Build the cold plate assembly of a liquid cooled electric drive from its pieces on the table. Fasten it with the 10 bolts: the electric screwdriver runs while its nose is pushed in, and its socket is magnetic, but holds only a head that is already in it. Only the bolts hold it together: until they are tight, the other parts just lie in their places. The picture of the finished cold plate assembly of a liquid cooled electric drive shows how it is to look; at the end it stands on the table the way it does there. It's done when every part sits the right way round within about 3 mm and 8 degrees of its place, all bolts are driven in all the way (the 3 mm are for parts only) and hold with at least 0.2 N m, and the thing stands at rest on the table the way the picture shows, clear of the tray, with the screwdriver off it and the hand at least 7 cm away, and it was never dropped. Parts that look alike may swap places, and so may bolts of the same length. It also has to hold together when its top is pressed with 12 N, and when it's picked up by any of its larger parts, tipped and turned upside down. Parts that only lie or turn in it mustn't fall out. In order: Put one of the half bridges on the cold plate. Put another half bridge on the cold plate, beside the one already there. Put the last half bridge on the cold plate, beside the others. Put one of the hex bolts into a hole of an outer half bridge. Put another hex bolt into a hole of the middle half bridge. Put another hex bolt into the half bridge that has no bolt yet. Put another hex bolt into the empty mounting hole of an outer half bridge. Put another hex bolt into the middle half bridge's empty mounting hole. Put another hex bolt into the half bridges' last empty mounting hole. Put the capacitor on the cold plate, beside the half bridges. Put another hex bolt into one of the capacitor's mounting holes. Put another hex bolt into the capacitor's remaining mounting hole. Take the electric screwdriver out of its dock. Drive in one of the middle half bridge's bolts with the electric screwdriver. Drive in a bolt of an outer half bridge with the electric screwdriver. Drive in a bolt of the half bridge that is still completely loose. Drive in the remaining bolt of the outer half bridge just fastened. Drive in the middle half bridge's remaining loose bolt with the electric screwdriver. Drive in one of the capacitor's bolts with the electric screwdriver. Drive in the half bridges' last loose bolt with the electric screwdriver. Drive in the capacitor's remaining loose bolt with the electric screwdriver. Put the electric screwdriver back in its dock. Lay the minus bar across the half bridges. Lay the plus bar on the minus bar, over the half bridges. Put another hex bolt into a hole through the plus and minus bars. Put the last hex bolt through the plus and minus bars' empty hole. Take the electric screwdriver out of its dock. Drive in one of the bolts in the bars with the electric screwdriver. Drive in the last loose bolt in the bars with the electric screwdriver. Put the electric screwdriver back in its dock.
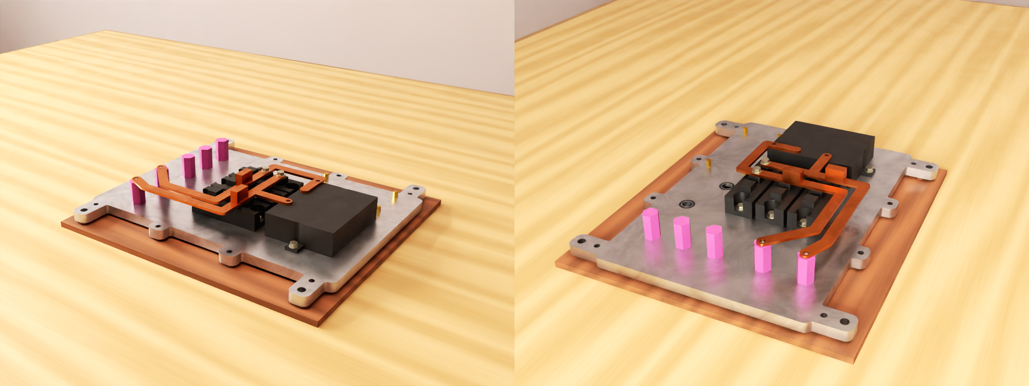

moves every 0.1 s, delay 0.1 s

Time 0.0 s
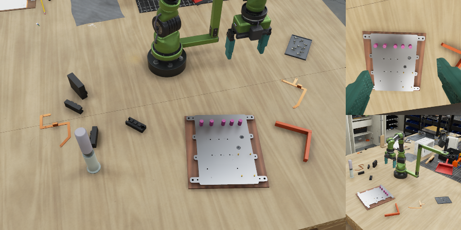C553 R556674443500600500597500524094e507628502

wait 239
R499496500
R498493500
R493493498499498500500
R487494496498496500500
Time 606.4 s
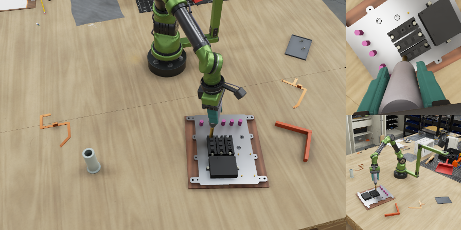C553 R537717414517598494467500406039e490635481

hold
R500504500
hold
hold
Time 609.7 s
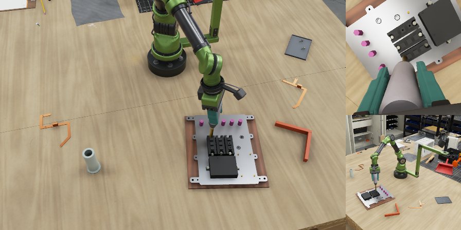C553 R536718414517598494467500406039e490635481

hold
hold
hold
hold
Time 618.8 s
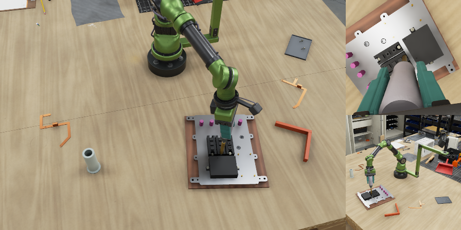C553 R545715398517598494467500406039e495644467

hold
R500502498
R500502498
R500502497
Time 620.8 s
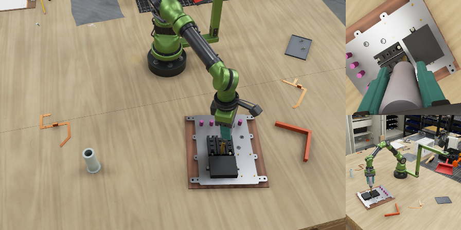C553 R545716398516599495467500406039e494645466

R500499500500500500500
hold
hold
hold
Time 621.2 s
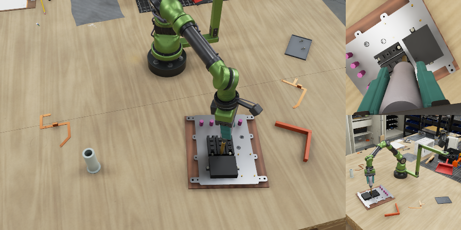C553 R545715398516599495467500406039e494645466

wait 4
R499501500499500500500
R499499500
R499495500
R499488500
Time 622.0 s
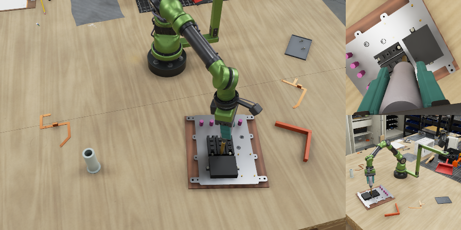C553 R545715398517598494467500406039e494645466

R498480501
R497481502
R496487502
R497493501
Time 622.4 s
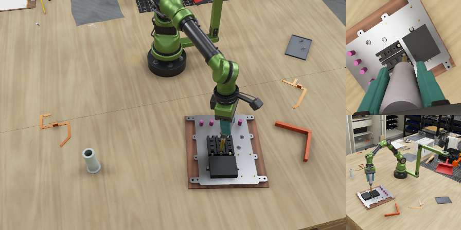C553 R544708398516598494467499406039e494643469

R499497500
hold
hold
hold
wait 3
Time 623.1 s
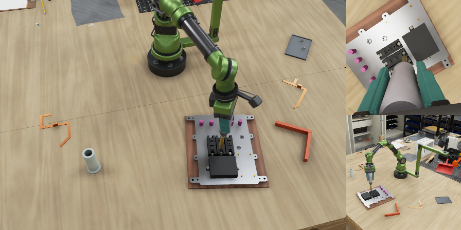C553 R543707399516598494467500406039e494643469

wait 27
R501501499
R502504499
R503507499
R504510499
R504510499
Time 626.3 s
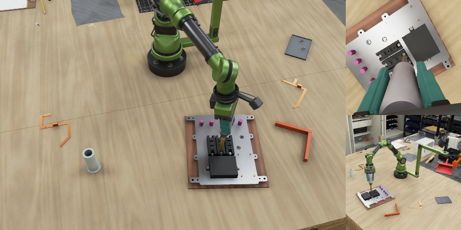C553 R544710398516598494467499406039e495644467

R502508500
R500506500
R499504500
R499502500
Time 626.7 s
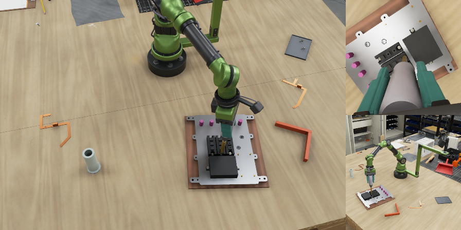C553 R545714398516598494467500406039e495644467

R500501500
R500500500
hold
hold
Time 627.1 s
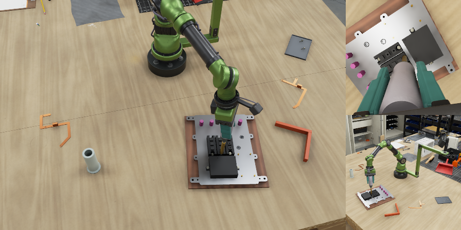C553 R545714398516598494467499406039e495644467

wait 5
R500499501
R500501501
R500502500
R500502499
hold
R500502498
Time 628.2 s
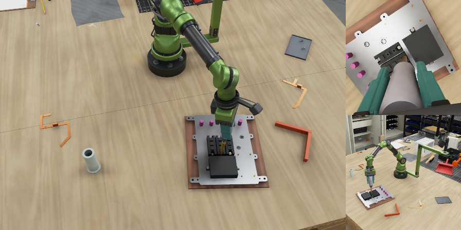C553 R545715398516598494467500406039e495644466

hold
R500502498
R500501498
hold
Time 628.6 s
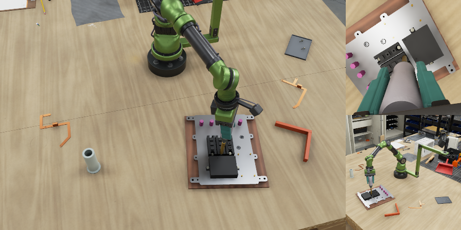C553 R545715398516599495466500406039e495645466

R500501498
hold
hold
R501502500
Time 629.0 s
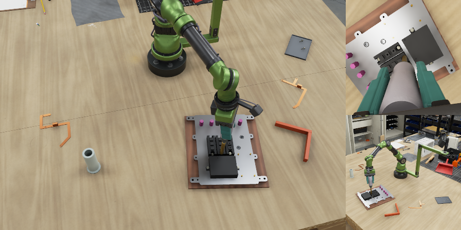C553 R545715397516599495466501406039e495645466

R500503500
R500504501
R500505501
R500506501
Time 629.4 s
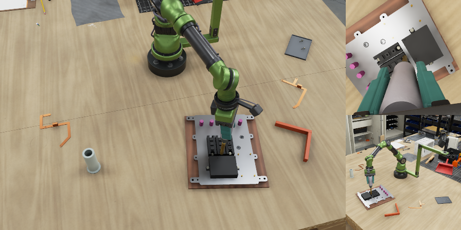C553 R545715398516598494466500406039e495645466

R500506501
R500506500
hold
R500504500
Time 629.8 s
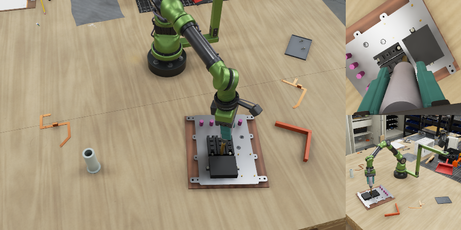C553 R545716398517598494467500406039e495645466

hold
R500504500
hold
hold
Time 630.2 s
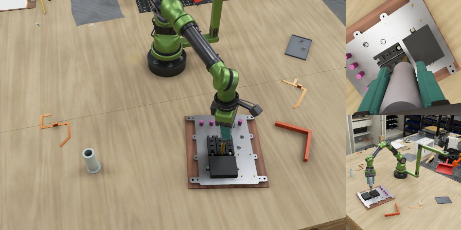C553 R545716398516598494467500406039e495645466

hold
R500504499
hold
R499504500
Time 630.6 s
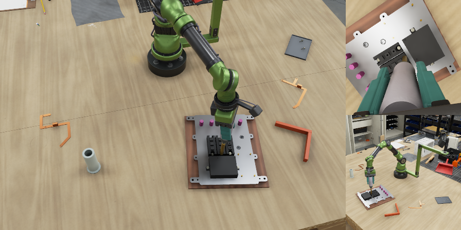C553 R545716398516598494466500406039e495645466

R499504500
hold
hold
hold
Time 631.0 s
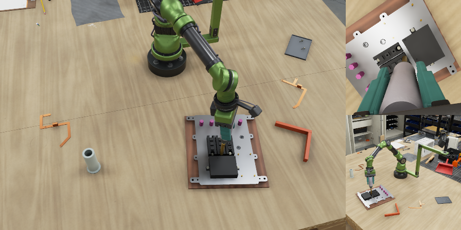C553 R545717398517598494467500406039e495645466

R500504500
hold
R499504500
hold
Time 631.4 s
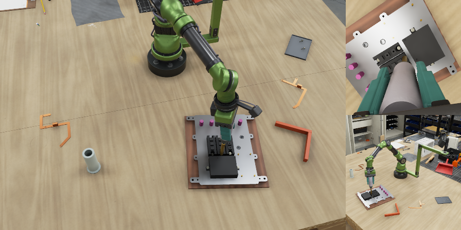C553 R545717398516598494467500406039e495645466

hold
hold
R500504499
hold
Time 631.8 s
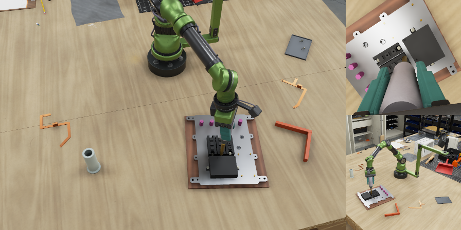C553 R545717398517598494467500406039e495645466

hold
R499504500
hold
hold
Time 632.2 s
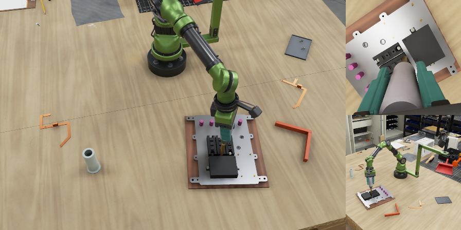C553 R545717398517598494467500406039e495645466

hold
R499504500
hold
hold
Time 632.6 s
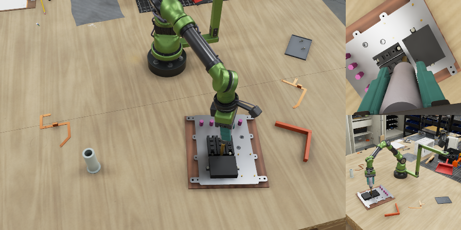C553 R545717398517598494467500406039e495645466

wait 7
R500503500
R500501500
R500497500
R499490500
R499482499e498499501
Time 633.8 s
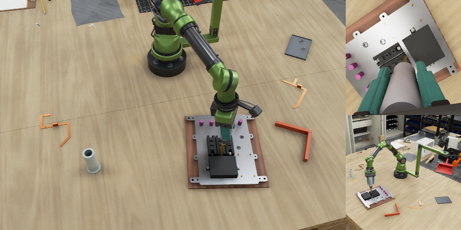C553 R545717398516598494467500406039e495645466

R496475496
R492480491
R486490484
R481499479
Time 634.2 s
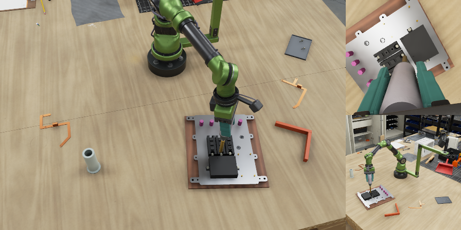C553 R543709396516598494467499406039e494644466

R478503476
R480503478
R485503483
R490501489
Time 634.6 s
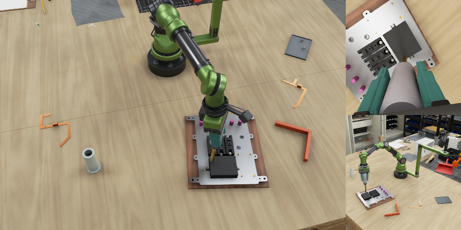C553 R534710386517598494467500406039e493651460

R496500495
hold
hold
hold
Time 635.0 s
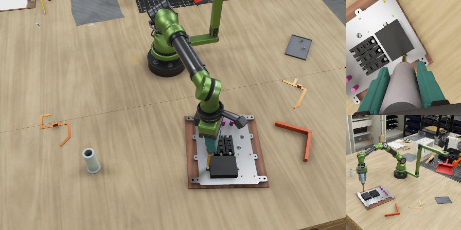C553 R532710384516598494467500406039e493652459

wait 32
R499500501
R498502501
R499504501
R500505501
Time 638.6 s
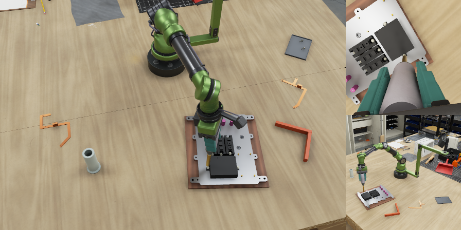C553 R532712384516598494467499406039e492651460

R501505501
R500504500
R500503500
R500503500
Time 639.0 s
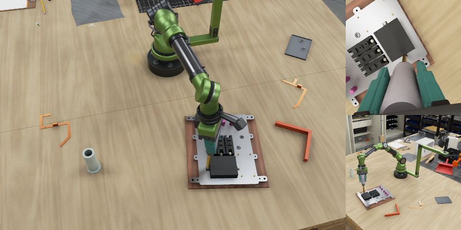C553 R532714384516598494467500406039e492652459

R501503500
R501503500
R500503500
R499502500
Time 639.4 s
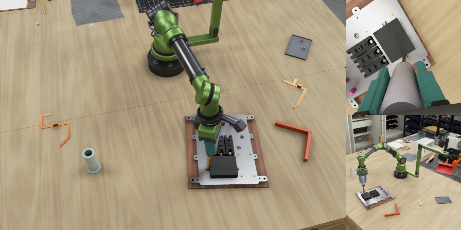C553 R532715384517598494467500406039e492652459

R499502500
R500503500
R500504500
R500505500
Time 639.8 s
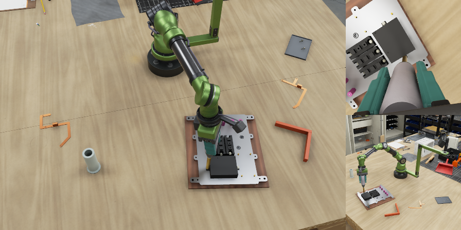C553 R532716384516598494466500406039e492652459

R500505500
hold
hold
R500504500
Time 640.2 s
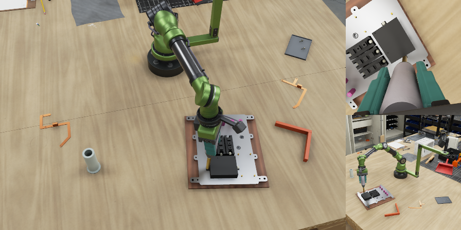C553 R532716384516598494466499406039e492652459

hold
hold
R500504500
hold
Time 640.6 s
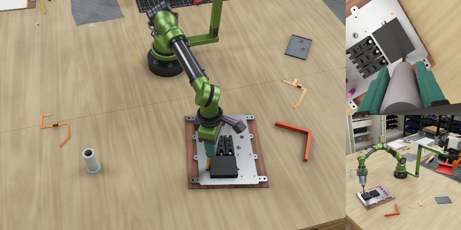C553 R532717384516598494466499406039e492652459

R500504500
R500505500
hold
hold
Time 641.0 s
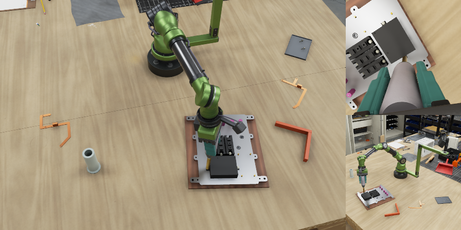C553 R532717384516598494467499406039e492652459

hold
R500504500
hold
R500505500
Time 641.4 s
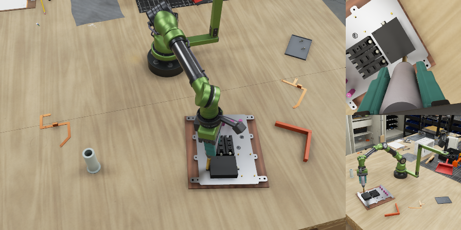C553 R532717384516598494466499406039e492652459

hold
hold
hold
hold
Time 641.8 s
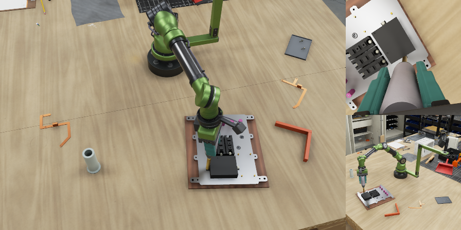C553 R532717384516598494467500406039e492652459

R500504500
hold
R500504500
R500505500
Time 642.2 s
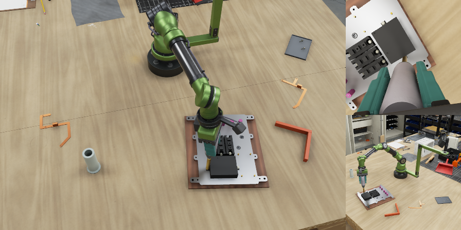C553 R532718384516598494467500406039e492652459

hold
hold
hold
hold
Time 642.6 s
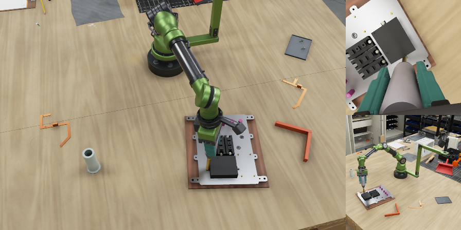C553 R532718384516598494467500406039e492652459

R500504500500500500490
hold
hold
hold
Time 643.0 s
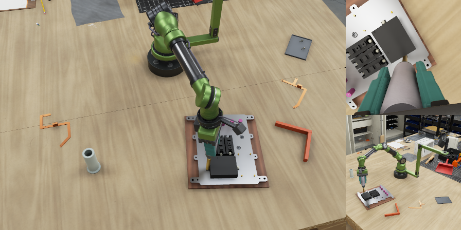C553 R532718384516599494467500406038e492652459

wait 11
R500502499
R500498499
R500491499
R501484500
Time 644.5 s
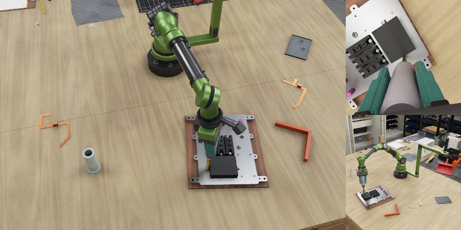C553 R532717384516599494467500406038e492652459

R503475502
R507476505
R515485509e503495505
R521494514
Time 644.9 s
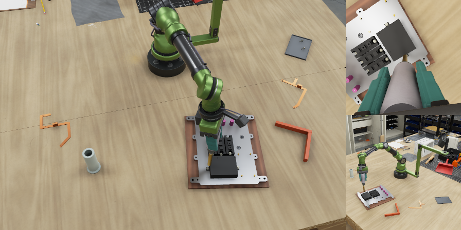C553 R534709386516598494467499406038e494650461

R526500517
R528502519
R528503520
R526502518
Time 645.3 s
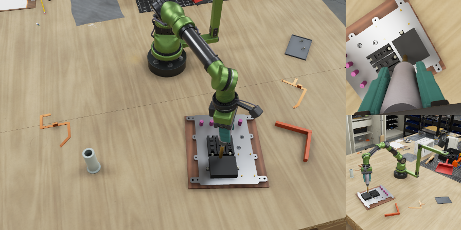C553 R544709392516598493467499406038e496647463

R520501513
R512500508
R505500504
hold
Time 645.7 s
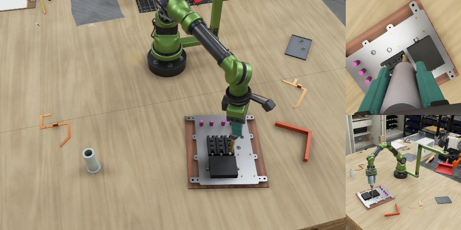C553 R553710398516598494467499406038e500646466

R500499500
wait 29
R499501501
R498503502
R498505502
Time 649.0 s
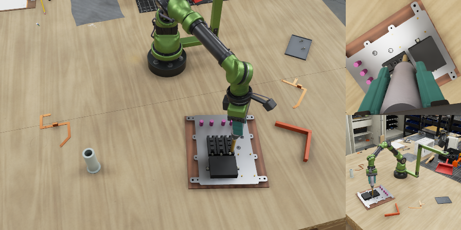C553 R553711398516598494467499406038e499645466

R499506501
R500505500
R500504500
R500503500
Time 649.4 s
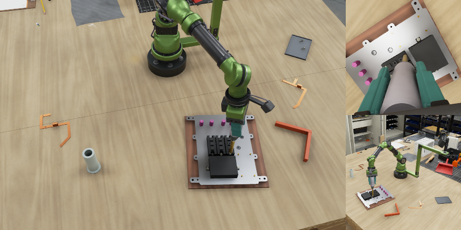C553 R553713399516598494467499406038e499645465

R499502500
R500501500
hold
R500499500
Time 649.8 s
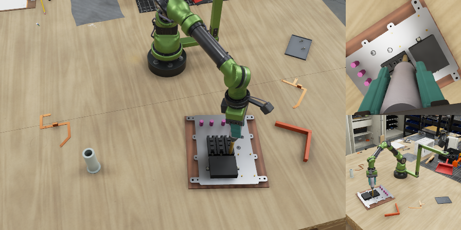C553 R552714399516598494467499406038e499646465

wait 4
R500500500
R500501500
R500502500
R500503500
